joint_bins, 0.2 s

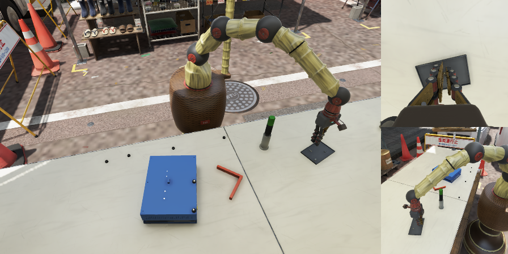R joints -42 40 28 58 0 53 -147, 574 492 57, 1 0 -100, -15 99 0, 6. Torso joints 166. Base. Camera 1221 -276 961, -70 13 -70, 22 98 -4

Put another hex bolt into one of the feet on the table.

138 111 135 144 128 121 167 11 128 128 128 128
